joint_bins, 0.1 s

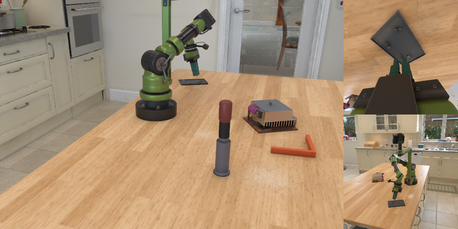R joints -56 61 62 82 -95 95 -80, 36 500 56, 24 -1 -97, 2 100 0, 11. Camera 464 -1164 485, -30 88 -36, 95 32 0

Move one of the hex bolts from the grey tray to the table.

127 129 127 128 128 127 129 30
